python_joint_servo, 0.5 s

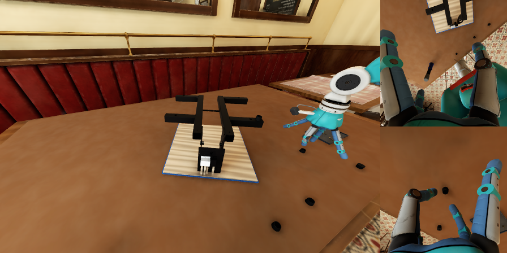R joints 35 93 -79 95 -88 44 -80, 303 -578 818, 0 0 -100, 0 -100 0, 37, tips 0 -25 124, 92 0 112, 0 25 124, -92 0 112. L joints 114 18 -60 78 -69 105 0, 348 -63 1250, 0 0 -100, 0 -100 0, 126, tips 0 73 123, 96 0 108, 0 -73 123, -96 0 108. Torso joints 508. Base. Head -24 34. Camera 157 -36 1121, 76 -34 -56, -41 -91 0
right.servo_j([0.617, 1.620, -1.374, 1.665, -1.530, 0.771, -1.391])
right.gripper.move(0.037)
right.move_thumb(0.000, -0.025, 0.124)
right.move_index(0.092, 0.000, 0.112)
right.move_middle(0.000, 0.025, 0.124)
right.move_ring(-0.092, 0.000, 0.112)
left.servo_j([1.992, 0.314, -1.049, 1.365, -1.210, 1.833, 0.000])
left.gripper.move(0.126)
left.move_thumb(0.000, 0.073, 0.123)
left.move_index(0.096, 0.000, 0.108)
left.move_middle(0.000, -0.073, 0.123)
left.move_ring(-0.096, 0.000, 0.108)
torso.move(0.508)
base.move(0.000, 0.000, 0.000)
head.move(-0.420, 0.594)

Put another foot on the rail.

right.servo_j([0.611, 1.608, -1.375, 1.653, -1.537, 0.763, -1.390])
right.move_index(0.096, 0.000, 0.108)
right.move_middle(0.000, 0.025, 0.123)
right.move_ring(-0.096, 0.000, 0.108)
left.servo_j([1.991, 0.314, -1.050, 1.366, -1.210, 1.832, 0.000])
left.move_index(0.096, 0.000, 0.109)
left.move_ring(-0.096, 0.000, 0.109)
